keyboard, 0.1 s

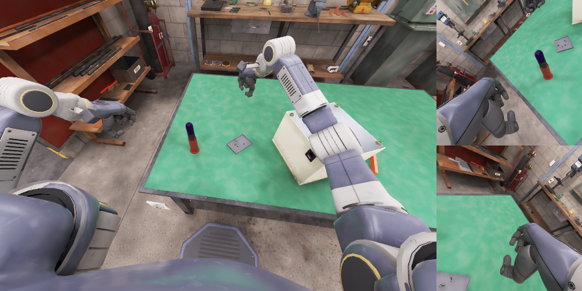R 117 394 565, 0 100 0, -39 0 92, 13, tips 17 27 107, 18 67 108, 6 44 74, -10 40 66, -21 39 59. L -319 387 341, 0 100 0, -38 0 -93, 16, tips 17 -25 106, 17 -68 108, 7 -44 74, -10 -40 66, -21 -39 59. Base. Camera 1381, 0 82 58, 100 0 0

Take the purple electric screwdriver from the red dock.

R> x2 thumb 10 5 2 index 1 2 0 middle 0 0 3 ring 0 0 2
